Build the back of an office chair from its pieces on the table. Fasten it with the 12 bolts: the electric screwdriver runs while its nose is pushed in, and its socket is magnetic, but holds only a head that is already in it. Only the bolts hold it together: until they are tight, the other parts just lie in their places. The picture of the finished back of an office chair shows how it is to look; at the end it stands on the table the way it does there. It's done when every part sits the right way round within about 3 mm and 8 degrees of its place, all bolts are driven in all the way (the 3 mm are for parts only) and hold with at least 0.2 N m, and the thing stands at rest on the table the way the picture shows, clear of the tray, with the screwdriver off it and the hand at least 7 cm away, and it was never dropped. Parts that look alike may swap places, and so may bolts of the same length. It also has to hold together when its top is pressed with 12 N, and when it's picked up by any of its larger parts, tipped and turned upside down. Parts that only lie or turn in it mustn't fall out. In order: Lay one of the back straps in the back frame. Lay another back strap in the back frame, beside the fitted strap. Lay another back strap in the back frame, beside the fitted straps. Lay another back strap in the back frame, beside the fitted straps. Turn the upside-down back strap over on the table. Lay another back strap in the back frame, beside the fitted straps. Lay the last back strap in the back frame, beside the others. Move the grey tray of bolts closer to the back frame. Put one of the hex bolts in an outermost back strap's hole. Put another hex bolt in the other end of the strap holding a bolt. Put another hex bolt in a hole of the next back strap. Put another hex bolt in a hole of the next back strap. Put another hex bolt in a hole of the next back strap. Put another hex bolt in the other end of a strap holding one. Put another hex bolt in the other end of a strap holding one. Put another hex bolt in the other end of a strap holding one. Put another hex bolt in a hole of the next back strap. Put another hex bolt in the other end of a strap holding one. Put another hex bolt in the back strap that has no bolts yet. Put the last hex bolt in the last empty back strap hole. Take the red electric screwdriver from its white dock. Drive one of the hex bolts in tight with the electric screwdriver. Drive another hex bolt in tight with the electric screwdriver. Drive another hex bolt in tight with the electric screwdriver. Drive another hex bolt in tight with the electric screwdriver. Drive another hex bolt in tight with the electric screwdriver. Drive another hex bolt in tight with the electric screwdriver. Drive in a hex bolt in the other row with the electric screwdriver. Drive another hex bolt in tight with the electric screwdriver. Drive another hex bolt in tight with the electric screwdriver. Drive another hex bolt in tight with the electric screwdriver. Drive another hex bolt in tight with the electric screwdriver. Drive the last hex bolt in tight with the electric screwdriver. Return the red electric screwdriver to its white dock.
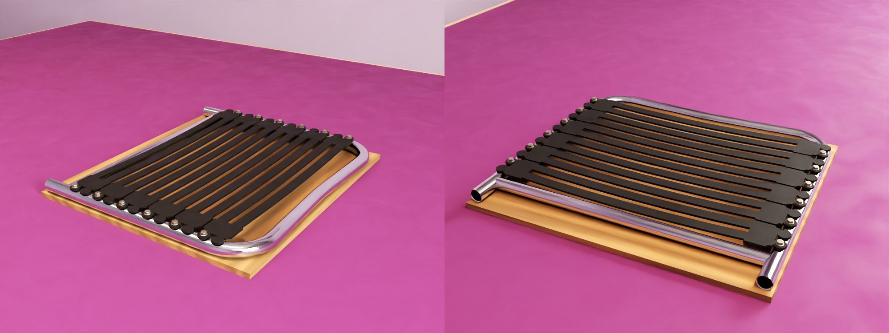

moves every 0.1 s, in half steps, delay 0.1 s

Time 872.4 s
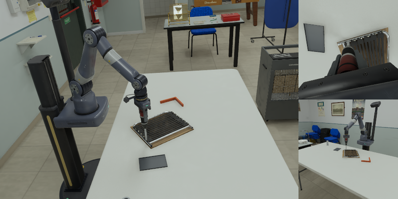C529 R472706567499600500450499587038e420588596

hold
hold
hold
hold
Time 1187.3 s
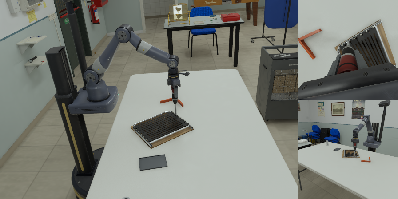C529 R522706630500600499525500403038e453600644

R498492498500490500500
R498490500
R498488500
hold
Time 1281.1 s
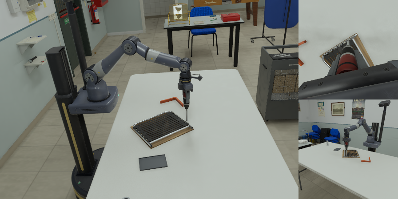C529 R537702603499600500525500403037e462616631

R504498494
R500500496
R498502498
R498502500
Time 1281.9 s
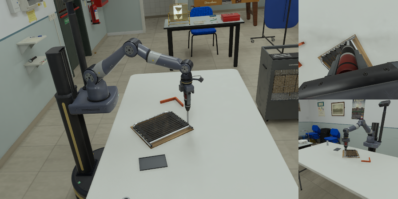C529 R538704601499600499525500403037e463618630

R498498500
R498500500
hold
R500498502
hold
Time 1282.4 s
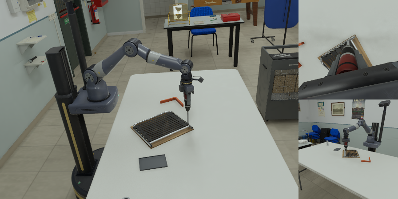C529 R539704601499600499525500403037e463618630

hold
R498498500
hold
hold
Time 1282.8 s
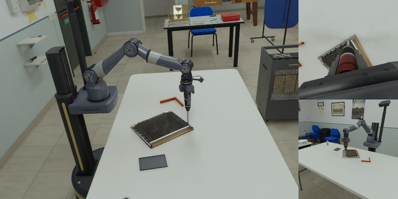C529 R539704601499600499525499403037e464619630

hold
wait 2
R500500498
R500502498
R500504498
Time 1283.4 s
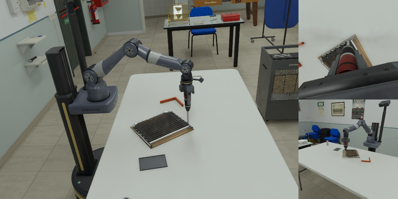C529 R539704601499600500525500403037e464619630

R500506500
R500506500
R498506500
R498506500
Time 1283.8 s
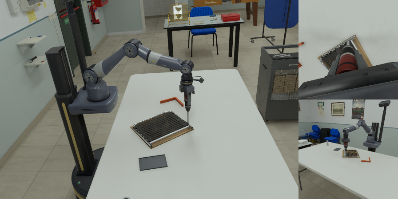C529 R539705601499600500525500403037e464620629

R498506500
hold
R498504500
hold
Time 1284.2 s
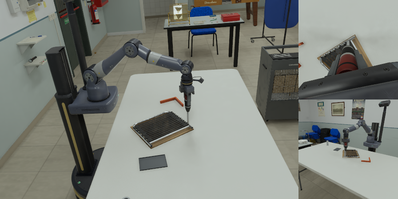C529 R539705601499600499525499403037e464619629

hold
R498504502
hold
R498504500
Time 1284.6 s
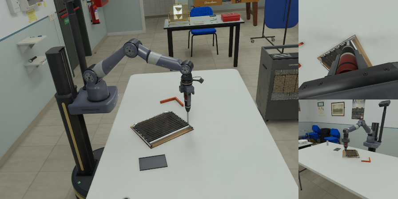C529 R539705601499600499525499403037e464619629

hold
R498506500
hold
hold
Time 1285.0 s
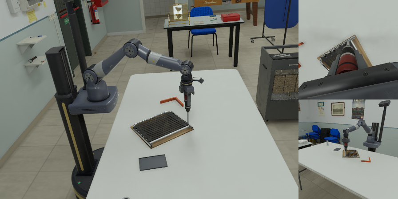C529 R539705601499600499525500403037e464619629

hold
R498504502
hold
hold
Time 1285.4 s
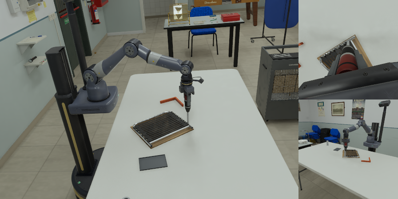C529 R539706601499600499525499403037e464619629

hold
hold
hold
R498506502
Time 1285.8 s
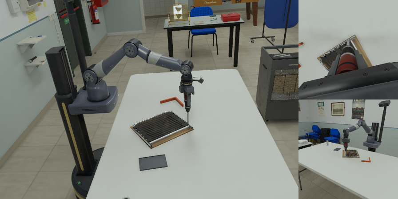C529 R539706601499600499525499403037e464619629

hold
R498506500
hold
hold
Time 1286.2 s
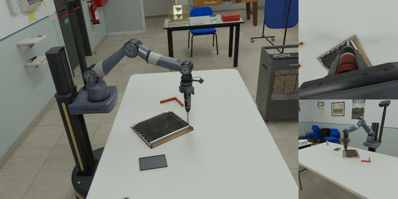C529 R539706601499600499525499403037e464619629

hold
hold
hold
hold
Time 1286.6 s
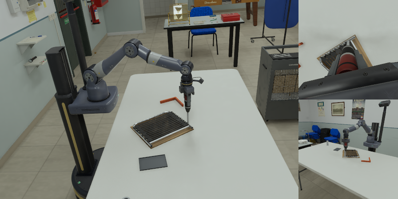C529 R539706601499600499525499403037e464620629

R500504502
hold
R498504502
hold
